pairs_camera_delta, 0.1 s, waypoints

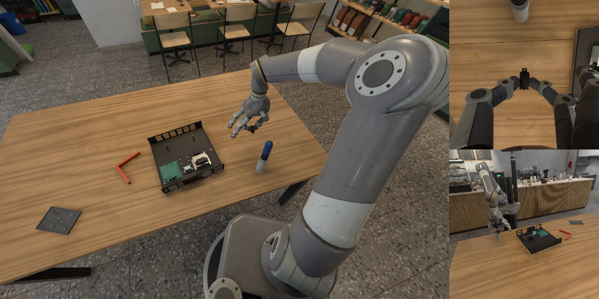R 132 -109 818, 0 57 82, -97 19 -13, 14, tips 0 -19 176, 30 100 174, 0 17 178, -30 100 174. Base. Head 12 56. Camera 792, 0 -56 -83

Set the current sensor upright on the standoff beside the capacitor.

position x=-70 y=+0 z=+0 rotation rx=-0.1 ry=-17.0 rz=-24.4 grip=-13 thumb thumb_x=+0 thumb_y=+5 thumb_z=-2 index index_x=+0 index_y=+0 index_z=+0 middle middle_x=+0 middle_y=-9 middle_z=-3 ring ring_x=+0 ring_y=+1 ring_z=+0 | base forward=+0 left=+0 turn_left=-0.1 | head pan=-0.2 tilt=+0.0
